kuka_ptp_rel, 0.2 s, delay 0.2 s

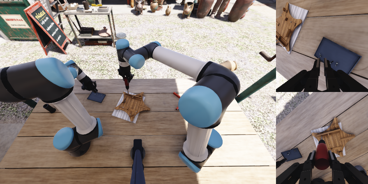R joints 39 21 79 100 89 73, 472 83 248, -2 1 -100, -57 -82 1, 34. L joints -24 9 120 106 72 -19, 489 381 90, -21 -44 -87, -20 89 -40, 10. Camera -87 -1 855, 59 0 -81, -1 -100 0

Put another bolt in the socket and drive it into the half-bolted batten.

R: GRIP(0.0)
L: PTP_REL {A1 0.19, A2 -0.80, A3 2.93, A4 7.38, A5 2.58, A6 -3.54}
